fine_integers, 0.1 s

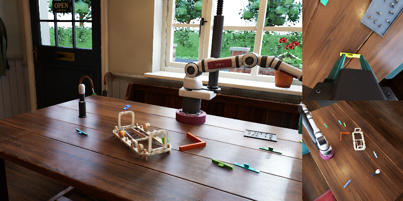R 38 562 52, 0 0 -100, -86 -51 0, 46. Camera 1375 488 471, -85 -46 -24, -49 87 3
3797,56240,5242,27258,-15571,69,4600

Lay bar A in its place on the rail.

3352,56299,4542,27288,-15622,-18,4600
